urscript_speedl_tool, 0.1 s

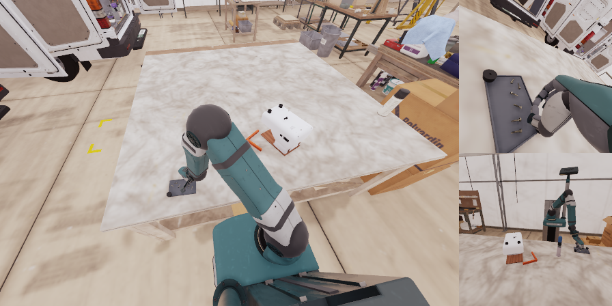R -235 774 383, -5 100 -3, -70 -1 71, 0, tips 18 40 106, 19 54 107, 6 43 67. Base. Camera 801, 0 80 59, 100 0 0

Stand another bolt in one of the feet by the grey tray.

speedl(in_tool([0.051, 0.006, 0.041, -0.11, -0.18, -0.29]), a=5)
rq_move(247)
set_thumb([0.000, -0.014, -0.001])
set_index([-0.002, 0.021, 0.002])
set_middle([0.000, -0.002, 0.011])
set_base([0.000, 0.000, 0.00])
